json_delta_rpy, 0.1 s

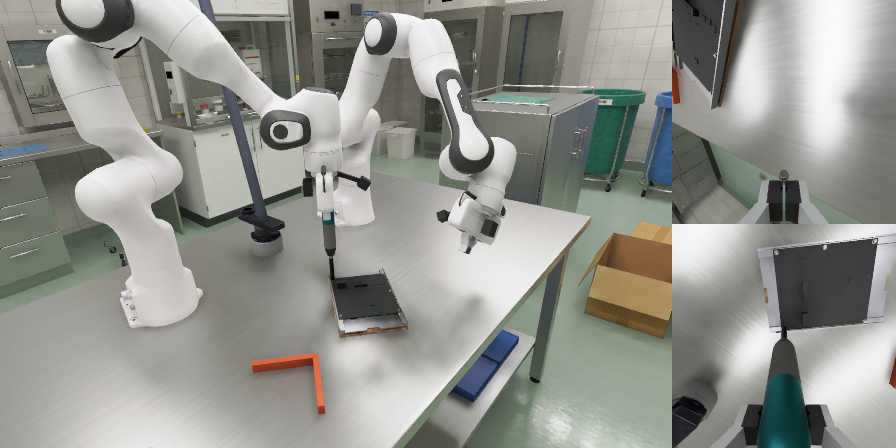R 310 -26 217, 0 -1 -100, 70 -71 0, 31. L 567 204 102, 0 -57 -82, 9 82 -56, 2. Camera 964 -656 585, -64 65 -41, 73 69 -5

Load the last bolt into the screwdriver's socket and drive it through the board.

{"right": {"grip": 0.00}, "left": {"position": {"x": -11.6, "y": -14.5, "z": -1.0}, "rotation": {"roll": -1.1, "pitch": 4.3, "yaw": 5.1}, "grip": 0.01}}
